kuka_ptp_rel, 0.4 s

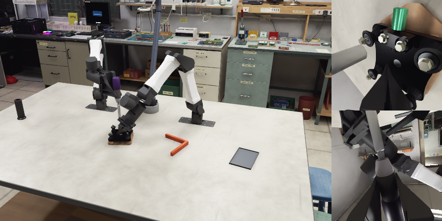R joints 26 -22 138 -16 44 -8, 325 -38 219, 30 95 -12, -95 30 -1, 31. L joints 35 18 113 11 75 52, 381 -16 43, 34 -55 -76, -9 79 -61, 0. Camera 1578 656 777, -86 -30 -41, -33 94 -1

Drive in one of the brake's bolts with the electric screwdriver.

R: PTP_REL {A1 0.11, A2 0.05, A3 0.23, A4 -0.06, A5 -0.01, A6 -0.03}
R: GRIP(21.0)
L: PTP_REL {A1 0.00, A2 -0.10, A3 0.25, A4 -0.35, A5 0.00, A6 0.05}
